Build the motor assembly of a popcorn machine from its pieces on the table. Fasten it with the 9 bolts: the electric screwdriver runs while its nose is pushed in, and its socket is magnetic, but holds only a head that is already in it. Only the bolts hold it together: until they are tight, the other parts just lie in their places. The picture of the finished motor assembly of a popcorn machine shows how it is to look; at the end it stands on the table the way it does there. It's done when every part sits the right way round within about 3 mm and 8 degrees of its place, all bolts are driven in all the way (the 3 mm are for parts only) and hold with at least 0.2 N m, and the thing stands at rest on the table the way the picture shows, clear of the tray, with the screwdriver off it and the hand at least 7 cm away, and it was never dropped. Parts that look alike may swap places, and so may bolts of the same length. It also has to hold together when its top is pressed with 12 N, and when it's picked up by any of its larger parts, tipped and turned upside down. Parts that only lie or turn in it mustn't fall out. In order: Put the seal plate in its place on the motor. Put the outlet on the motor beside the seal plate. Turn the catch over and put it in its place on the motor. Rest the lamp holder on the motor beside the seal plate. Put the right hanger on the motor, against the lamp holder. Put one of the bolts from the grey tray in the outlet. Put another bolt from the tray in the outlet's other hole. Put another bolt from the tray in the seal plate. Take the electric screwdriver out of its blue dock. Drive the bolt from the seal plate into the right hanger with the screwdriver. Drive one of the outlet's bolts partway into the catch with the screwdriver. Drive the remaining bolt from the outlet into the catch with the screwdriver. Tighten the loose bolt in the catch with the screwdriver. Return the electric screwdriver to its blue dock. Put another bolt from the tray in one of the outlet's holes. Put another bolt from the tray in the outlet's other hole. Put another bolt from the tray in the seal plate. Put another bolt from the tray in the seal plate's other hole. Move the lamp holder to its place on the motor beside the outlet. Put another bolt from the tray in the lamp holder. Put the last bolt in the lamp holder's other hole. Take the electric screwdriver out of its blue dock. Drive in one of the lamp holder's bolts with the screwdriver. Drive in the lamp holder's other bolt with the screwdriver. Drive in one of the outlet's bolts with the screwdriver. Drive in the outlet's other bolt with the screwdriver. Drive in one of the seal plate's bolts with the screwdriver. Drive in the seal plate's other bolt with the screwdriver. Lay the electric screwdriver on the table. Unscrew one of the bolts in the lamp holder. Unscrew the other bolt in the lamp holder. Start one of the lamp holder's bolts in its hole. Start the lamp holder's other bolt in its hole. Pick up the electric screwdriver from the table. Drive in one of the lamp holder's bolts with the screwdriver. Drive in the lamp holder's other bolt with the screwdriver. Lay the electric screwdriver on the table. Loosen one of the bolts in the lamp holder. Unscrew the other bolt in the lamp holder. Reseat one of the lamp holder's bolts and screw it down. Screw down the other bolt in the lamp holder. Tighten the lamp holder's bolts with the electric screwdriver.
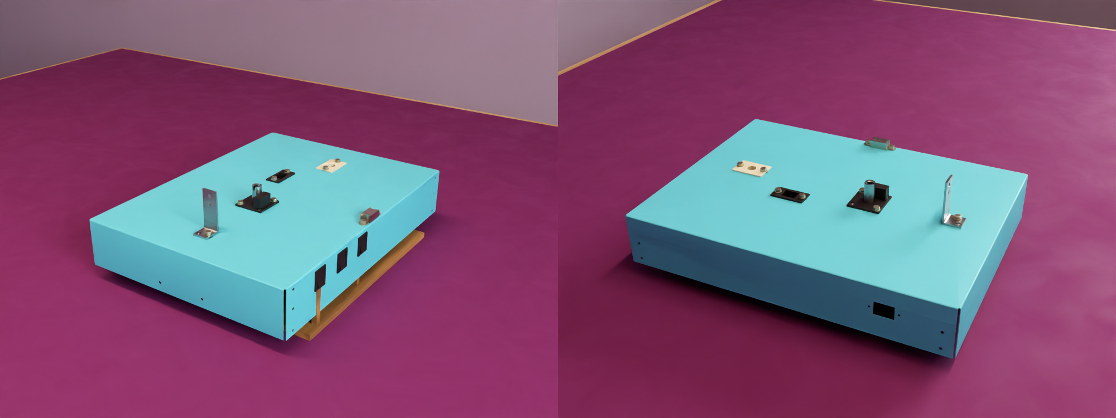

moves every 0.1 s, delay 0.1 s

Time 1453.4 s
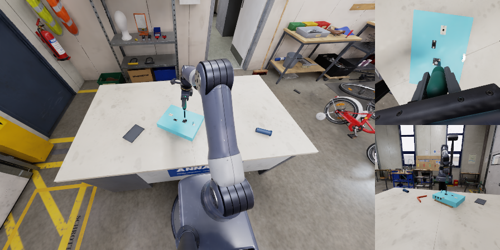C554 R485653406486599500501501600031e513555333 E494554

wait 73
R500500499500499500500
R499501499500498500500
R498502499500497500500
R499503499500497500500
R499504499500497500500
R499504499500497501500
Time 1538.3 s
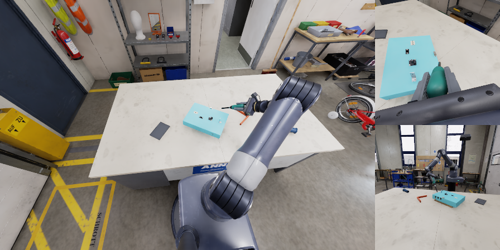C554 R582660407444555562555469578031e578566326 E494554

R530507493500520508500
R531507492500520508500
R532507491500521507500
R533507491500521507500
R533509491501521507500
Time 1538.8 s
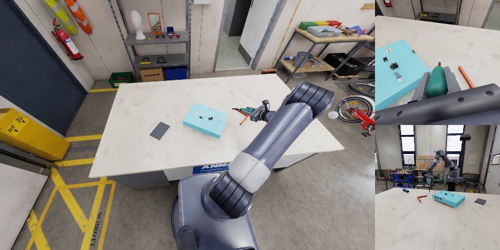C554 R600665404465548580584479550031e585568322 E494554

R534511490500521507500
R536511490500521506500
R539512489500521506500
R540514489500521506500
R542514488500522505500
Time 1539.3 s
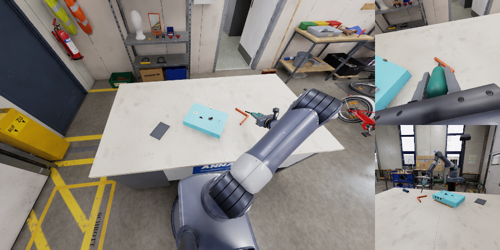C554 R619672399491546588598490515031e590572319 E494554

R540515488500521505500
R540515487501519505500
R536515489501516504500
R532513491501513503500
R518513495500508501500
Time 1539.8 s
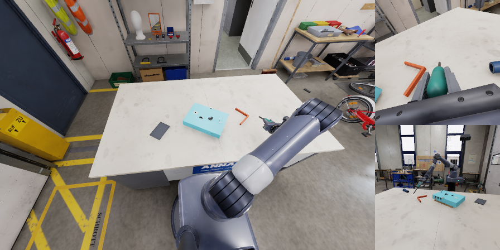C554 R642681393519546587598500478031e598581317 E494554

R506513498
R499508500
hold
hold
hold
hold
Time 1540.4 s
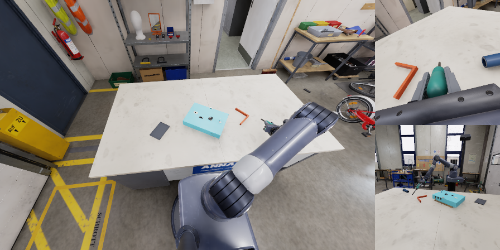C554 R644686392522546586597500475031e599584318 E494554

R499499499501500500500
hold
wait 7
R499499499
R499500499
R498501499
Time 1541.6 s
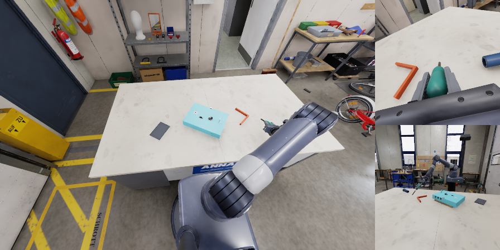C554 R644686392522546586597500475031e599585318 E494554

R498501498
R498501498
R499501499
R499501499
R499501499
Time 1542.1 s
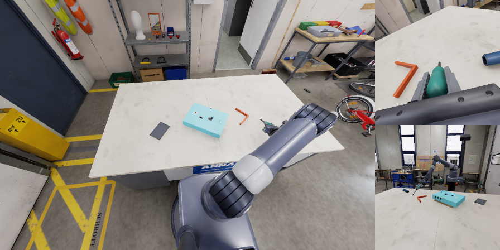C554 R643687392522546586597500475031e599585318 E494554

R498501499
hold
R499500500
R499501500
R499502500
